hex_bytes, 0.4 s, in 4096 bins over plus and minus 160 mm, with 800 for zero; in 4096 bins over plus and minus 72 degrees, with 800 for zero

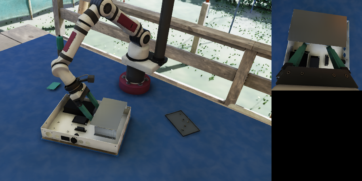R -101 695 773, 57 82 -9, -16 1 -99, 71. Camera 768, 6 58 81, 100 -9 0

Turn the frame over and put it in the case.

75F7FD8FF7FD80E7FC3C2
